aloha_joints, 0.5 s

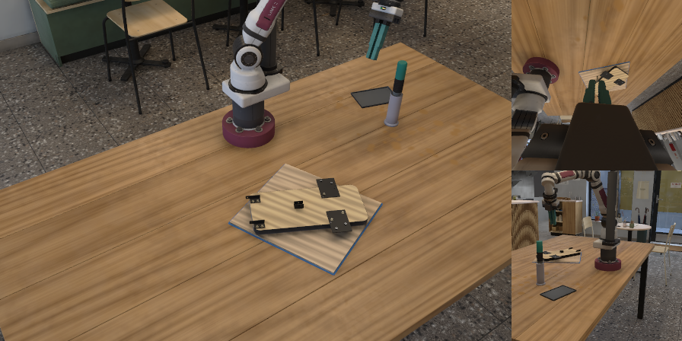R joints -63 23 81 -59 117 -70, 232 272 302, 17 -43 -89, 98 13 13, 6. Camera 1183 -754 1045, -63 42 -65, 55 83 0
[-1.103, 0.394, 1.420, -1.032, 2.034, -1.215, 0.07]

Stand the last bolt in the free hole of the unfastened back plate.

[-0.941, 0.385, 1.617, -1.356, 2.117, -1.370, 0.00]
